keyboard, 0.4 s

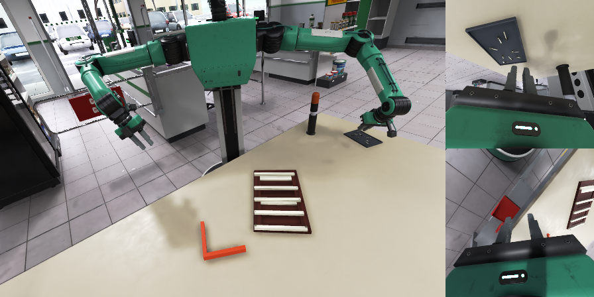R -372 453 772, 41 91 0, 91 -41 1, 33. L 617 563 924, -10 79 61, -99 -15 3, 13. Base. Camera 643, -6 55 83, 99 11 0

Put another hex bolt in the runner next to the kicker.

L> d36 f28 w42 i7 q3 l7
